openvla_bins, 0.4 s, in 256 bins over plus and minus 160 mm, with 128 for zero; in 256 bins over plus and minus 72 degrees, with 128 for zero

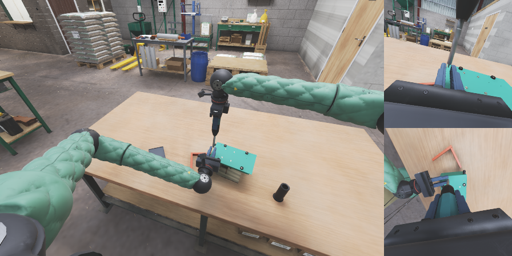R 112 -17 738, 0 77 63, 33 -60 73, 34. L 109 112 835, 33 -58 74, 94 20 -26, 11. Base. Camera 769, 0 -78 -63

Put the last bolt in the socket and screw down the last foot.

128 128 128 128 128 128 0 126 133 123 128 128 128 26 128 128 128
